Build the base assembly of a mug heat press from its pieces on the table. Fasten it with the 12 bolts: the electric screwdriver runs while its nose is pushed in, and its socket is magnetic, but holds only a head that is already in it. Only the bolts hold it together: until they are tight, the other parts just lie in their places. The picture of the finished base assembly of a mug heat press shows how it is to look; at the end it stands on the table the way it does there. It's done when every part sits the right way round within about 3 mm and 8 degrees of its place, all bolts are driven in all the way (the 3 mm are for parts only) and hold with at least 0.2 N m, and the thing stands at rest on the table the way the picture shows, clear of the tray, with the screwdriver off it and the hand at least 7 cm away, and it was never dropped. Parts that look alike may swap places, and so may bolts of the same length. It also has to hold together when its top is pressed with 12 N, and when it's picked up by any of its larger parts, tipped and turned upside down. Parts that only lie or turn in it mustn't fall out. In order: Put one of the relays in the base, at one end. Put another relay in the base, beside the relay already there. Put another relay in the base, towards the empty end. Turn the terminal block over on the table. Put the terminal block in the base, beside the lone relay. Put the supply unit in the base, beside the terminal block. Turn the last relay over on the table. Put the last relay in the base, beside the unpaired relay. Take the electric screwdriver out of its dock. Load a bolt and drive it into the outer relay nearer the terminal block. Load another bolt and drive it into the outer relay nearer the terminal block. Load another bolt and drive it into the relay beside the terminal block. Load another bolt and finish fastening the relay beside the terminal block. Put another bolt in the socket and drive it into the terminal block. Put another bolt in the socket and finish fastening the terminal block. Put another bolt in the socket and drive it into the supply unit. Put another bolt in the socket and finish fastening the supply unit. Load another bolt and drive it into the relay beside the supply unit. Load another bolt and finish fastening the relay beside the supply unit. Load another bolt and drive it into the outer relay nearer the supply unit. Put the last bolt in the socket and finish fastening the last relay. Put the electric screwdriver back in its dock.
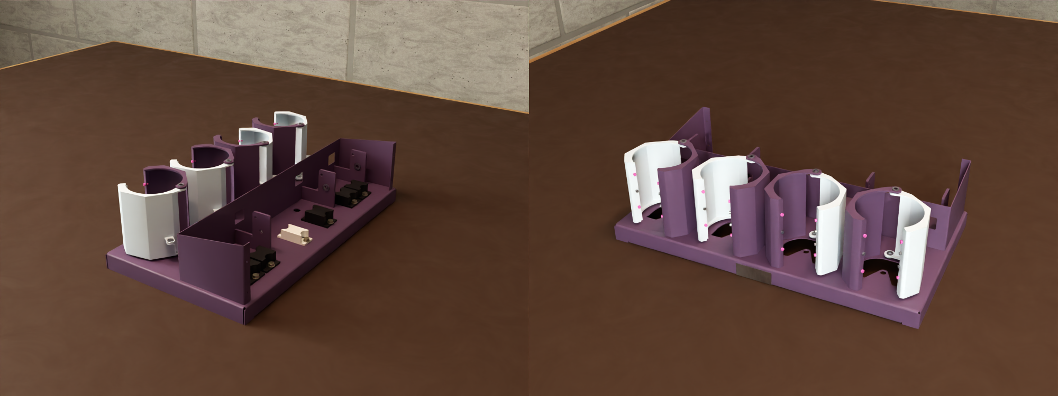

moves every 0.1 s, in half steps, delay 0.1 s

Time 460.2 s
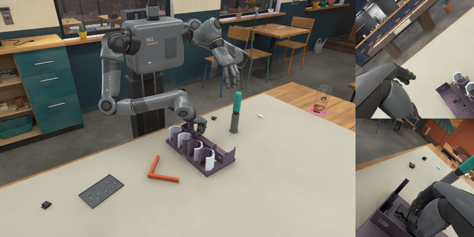C531 R521673503500600500578500562016t517532623i525564625m506564624r486543556e417632504 L544596490500600500446500584096t517513622i529394623m506393625r482393621e581596569

Ri500502500
Rt500497500i500503500
Rt500497500i500503500
R501500502i500503500
Rm500501500r500500501
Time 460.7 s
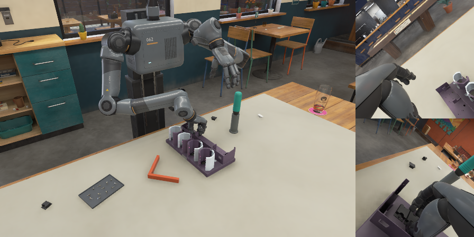C531 R521673503500600500578500562021t517528623i525566624m506565624r486543556e417632504 L544596490500600500446500584096t517513622i529394623m506393625r482393621e581596569

R501498502t500499501
R500496500
R500490500t500501500m500499500r500498510
R500484500t499500500i500499500m500500501r500498509
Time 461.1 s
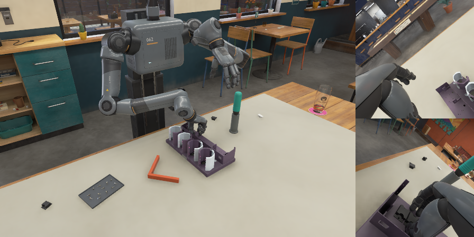C531 R521673503500600500578500562024t517527624i525568624m506566624r486543557e417632504 L544596490500600500446500584096t517513622i529394623m506393625r482393621e581596569

R500476500t499500500m500501500r500498507
R500468500t500499500m500501500r500500503
R500466500r500500501
R500468500
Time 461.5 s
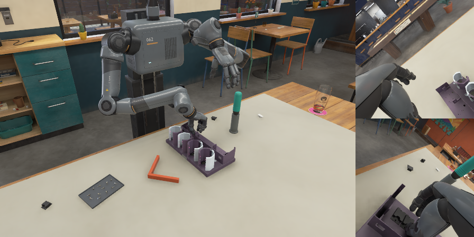C531 R521668503500600500578500562023t516527624i525567624m506567625r487540566e418632503 L544596490500600500446500584096t517513622i529394623m506393625r482393621e581596569

R499476498
R500484500
R500492500
hold
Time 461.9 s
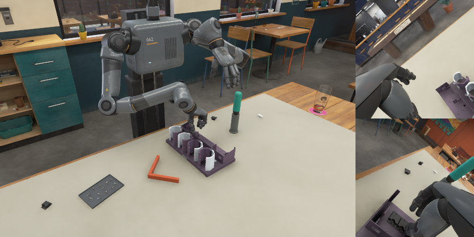C531 R521663503500600500578500562024t517527623i525567624m506567625r487540567e418631502 L544596490500600500446500584096t517513622i529394623m506393625r482393621e581596569

hold
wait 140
Lr500502500
Lr502520501
Lr504551488
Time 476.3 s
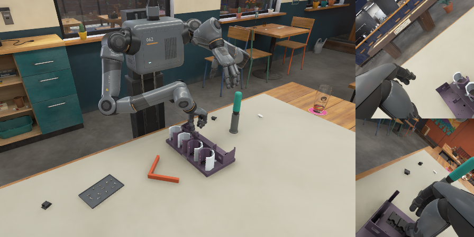C531 R521662503500600500578500562024t517527623i525567624m506567625r487540567e418631502 L544596490500600500446500584096t517513622i529394623m506393625r482395621e581596569

Lr505562459
Lr503544450
hold
Lr500503485
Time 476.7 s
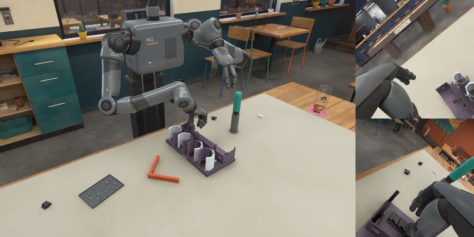C531 R521662503500600500578500562024t517527623i525567624m506567625r487540567e418631502 L544596490500600500446500584096t517513622i529394623m506393625r487460575e581596569

Lr500501494
Lr500500495
Lr500499496
hold
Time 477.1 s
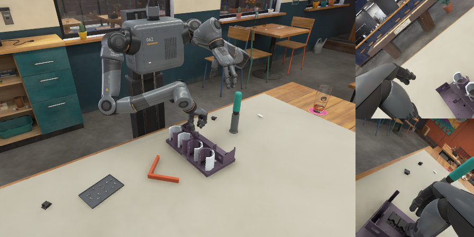C531 R521662503500600500578500562024t517527623i525567624m506567625r487540567e418631502 L544596490500600500446500584096t517513622i529394623m506393625r487460567e581596569

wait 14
L501498502t500496501i500503501m500504500
L505490502500496500500t500491502i499509501m500509500e506488500
L515484505500492500500t500489501i499511501m500512500e515476505
L531482510500488500500t500488501i499512500m500512500e522468520
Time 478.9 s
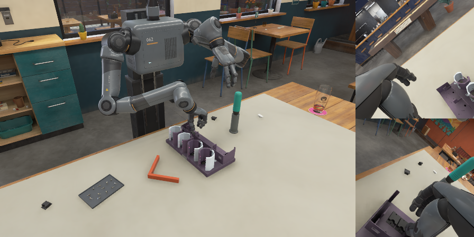C531 R521662503500600500578500562024t517527623i525567624m506567625r487540567e418631502 L545595490500600500444500583090t517507623i528401625m506399625r487460567e581595569

L546488518500486500500t500488500i499511500m500512500e528460539
L564502526500482500500t500488500i499512500m500512500e536450566
L576518535500478500500t500488500i499512500m500512500e531460582
L578534543500476500500t500498500i500501500m500501500
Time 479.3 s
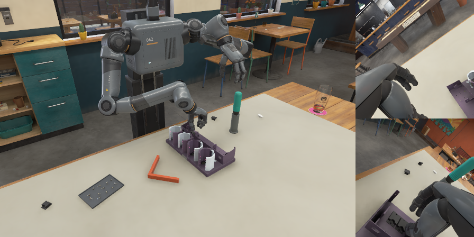C531 R521662503500600500578500562024t517527623i525567624m506567625r487540567e418631502 L556594494500600500434500575061t517492624i527415625m506414625r487460567e587587578

L574546548500476500500t500490499i500504499m500504499r500500498
L570552554500476500500t501480497i499509499m500509498r500500497
R500500500 L565554558500476500500t502470494i499515498m500515497r500500497
L560554564499476498500t502476494i499514498m500514497r500500497
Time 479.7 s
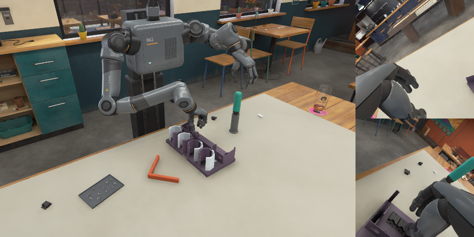C531 R521662503500600500578500562024t517527623i525567624m506567625r487540567e418631502 L572604505499600500422499562037t517477622i526424624m506423623r487460565e589586597

L554556570499476498500t499513502i500495501m500496502r500500503e484484594
L547556573500476500500e476496589
L540554573502478499500e455556573
L537554576502478499500e427612559
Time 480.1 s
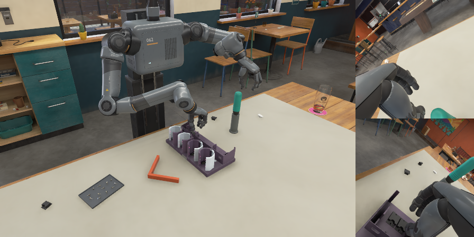C531 R521662503500600500578500562024t517527623i525567624m506567625r487540567e418631502 L584616520499600499412500548040t517480623i526423625m506423625r487460566e585585618

L532558580502476499500e409620555
L530558585502474499500e401598556
L524558587502474499500e407562560
L519560584501476497500e411540561
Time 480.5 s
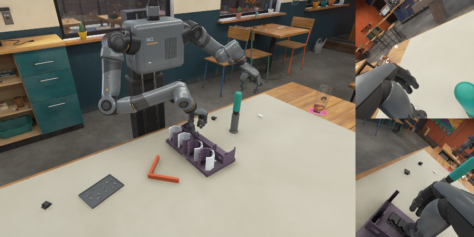C531 R521662503500600500578500562024t517527623i525567624m506567625r487540567e418631502 L591629538499600499405499531046t517485623i526422625m506422625r487460567e567607631

L518562581501476497500
L514568576502476499500
L512574570502476499500
L509578562500476500500
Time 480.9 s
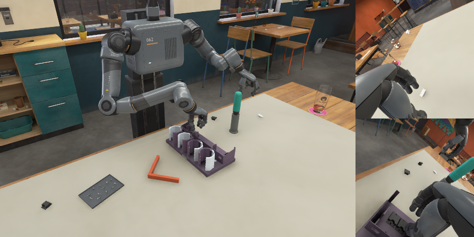C531 R521662503500600500578500562024t517527623i525567624m506567625r487540567e418631502 L594643556500600500401500514046t517485623i526422625m506422625r487460567e550612644

L508580552500478500500
L507574538500480500500e466502512
L505562526500484500500
L501546515500488500500
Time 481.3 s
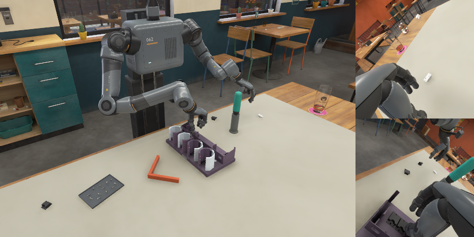C531 R521662503500600500578500562024t517527623i525567624m506567625r487540567e418631502 L596659566499600500400499498046t517485623i526422625m506422625r487460567e539612650

L498530507502492499500
hold
L499502498
hold
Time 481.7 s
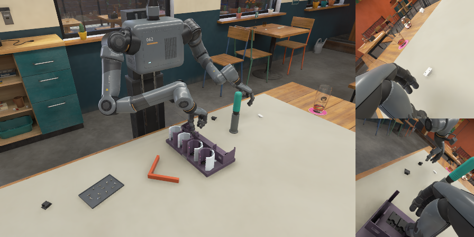C531 R521662503500600500578500562024t517527623i525567624m506567625r487540567e418631502 L596664567500600500400500493046t517485623i526422625m506422625r487460567e536614649

hold
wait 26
L500506500
L501514502
L501524502
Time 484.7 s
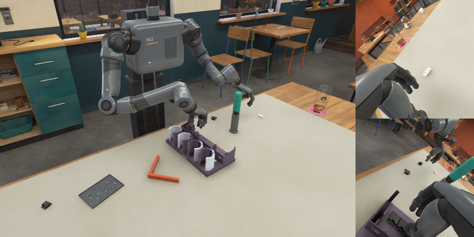C531 R521662503500600500578500562024t517527623i525567624m506567625r487540567e418631502 L596665567500600500400500493046t517485623i526422625m506422625r487460567e537614649

L503534501
L503536501497500499500
L501534502e498502501
L500528506
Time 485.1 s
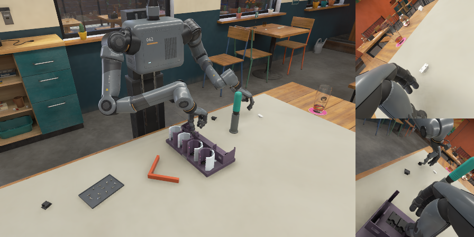C531 R521662503500600500578500562024t517527623i525567624m506567625r487540567e418631502 L596672567500600500400500493046t517485623i526422625m506422625r487460567e535615649

L499518509
L498508511
L498498513
L499492515
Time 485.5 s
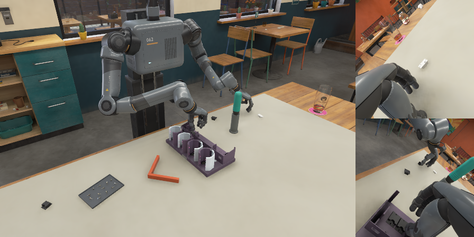C531 R521662503500600500578500562024t517527623i525567624m506567625r487540567e418631502 L596676569500600499400500493046t517485623i526422625m506422625r487460567e535614649

L499492515
L500486511
L498478507
L499476503
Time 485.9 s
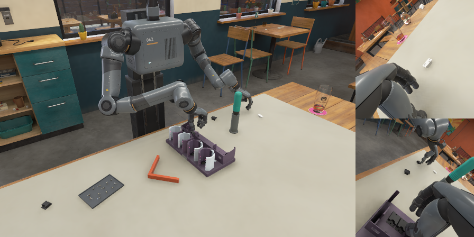C531 R521662503500600500578500562024t517527623i525567624m506567625r487540567e418631502 L596673572500600499400500493046t517485623i526422625m506422625r487460567e533612652

L501480502
L500488500
L500496500
hold
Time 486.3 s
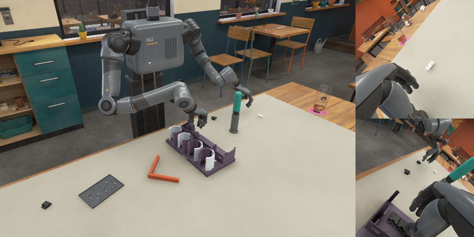C531 R521662503500600500578500562024t517527623i525567624m506567625r487540567e418631502 L596669572500600499400500493046t517485623i526422625m506422625r487460567e533611653

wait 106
R500496500500502500500t500496500i500504500m500504500
R497484497500506500500
R491468493500514500500
R480452486500522500500e483502512
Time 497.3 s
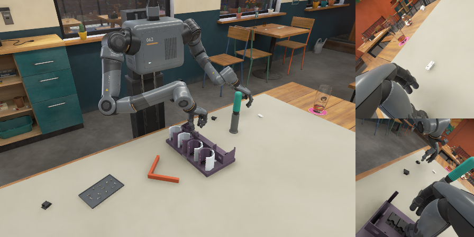C531 R521661503500600500580500561029t517524624i526570624m506570625r487540567e418631502 L596669572500600499400500493046t517485623i526422625m506422625r487460567e533611653

R467444478500528500500
R450442467500534500500
R435450455500540500500
R424466446501542502500
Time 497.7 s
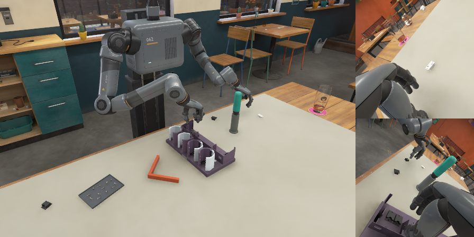C531 R514649498501600500590500543031t517523624i526571624m506571625r487540567e412631504 L596669572500600499400500493046t517485623i526422625m506422625r487460567e533611653

R418480440501540502500e435496538
R415488439500540500500
R413494439500540500500
R411498438499540503500
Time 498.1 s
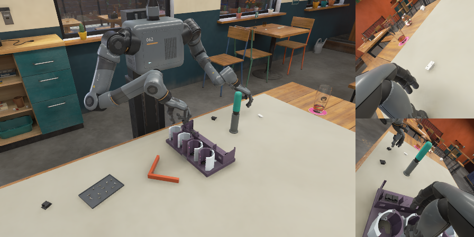C531 R496644485501600500599499513031t517523624i526571624m506571625r487540567e397630512 L596669572500600499400500493046t517485623i526422625m506422625r487460567e533611653

R412500437499540503500e455490552
R412500437501542502500
R412502437500542500500
R412504437498540501500
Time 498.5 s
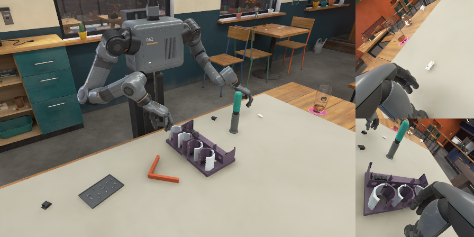C531 R477643472500600500598500482031t517523624i526571624m506571625r487540567e386627524 L596669572500600499400500493046t517485623i526422625m506422625r487460567e533611653

R412504435499540503500e486496539
R410504436501540502500
R411504438500540500500
R412506437500542500500
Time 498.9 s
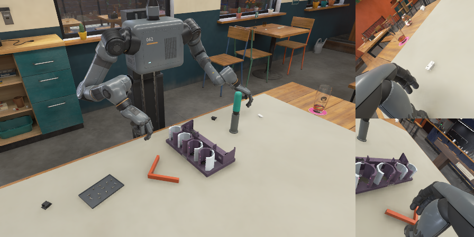C531 R457644458500600500588500453031t517523624i526571624m506571625r487540567e382626532 L596669572500600499400500493046t517485623i526422625m506422625r487460567e533611653

R412506437501542502500
R412506437499540503500
R412506437498540501500
R412506437498542501500
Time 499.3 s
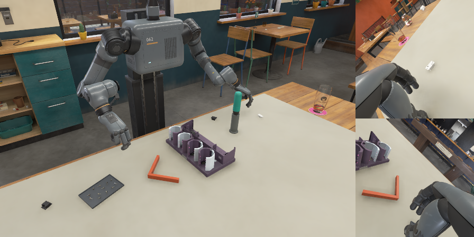C531 R438645444500600500570500428031t517523624i526571624m506571625r487540567e382626535 L596669572500600499400500493046t517485623i526422625m506422625r487460567e533611653

R412506437501542502500
R414508435501540502500e512508479
R414508435498540501500
R414510437498542501500
